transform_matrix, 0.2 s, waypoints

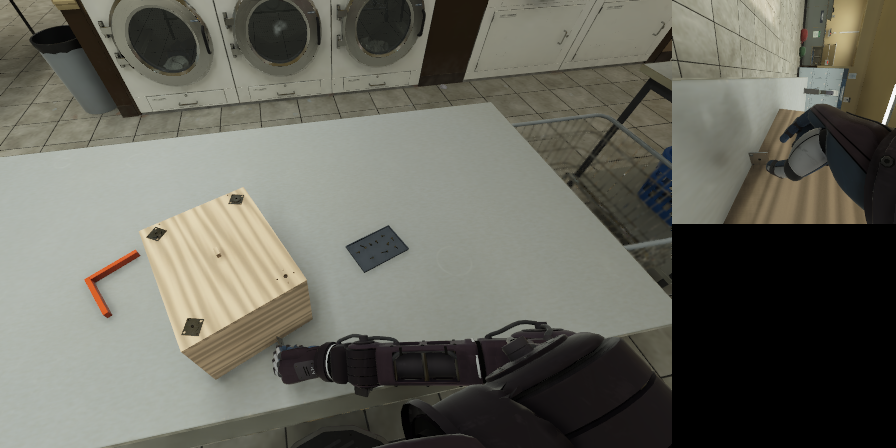R 341 -30 54, 73 10 -68, -9 99 5, 18, tips 13 18 105, 13 60 105, 5 37 62, -8 34 55, -18 33 50. Base. Head -26 51. Camera 118 -35 736, 56 -27 -78, -44 -90 0
matrix: -0.683 -0.086 0.725 0.341 -0.021 0.995 0.099 -0.030 -0.730 0.053 -0.681 0.054; gripper: 0.018; thumb: 0.013 0.018 0.105; index: 0.013 0.060 0.105; middle: 0.005 0.037 0.062; ring: -0.008 0.034 0.055; little: -0.018 0.033 0.050
base: 0.000 0.000 0.000
head: -0.450 0.897

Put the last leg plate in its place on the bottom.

matrix: -0.684 -0.086 0.725 0.343 -0.022 0.995 0.097 -0.030 -0.729 0.051 -0.682 0.052; gripper: 0.017; thumb: 0.013 0.017 0.104; index: 0.013 0.061 0.105
base: 0.001 0.000 0.000
head: -0.448 0.897
